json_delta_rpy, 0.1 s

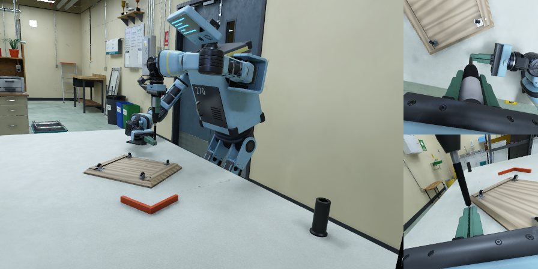R 450 89 78, -17 97 -17, 99 17 0, 2. L 448 99 239, 0 0 -100, 0 -100 0, 31. Base. Camera 1022 1359 419, -54 -81 -20, -84 54 6

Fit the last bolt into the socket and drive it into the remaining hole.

{"right": {"grip": 0.00}, "left": {"position": {"x": -1.0, "y": -0.4, "z": -1.1}, "grip": 0.00}}
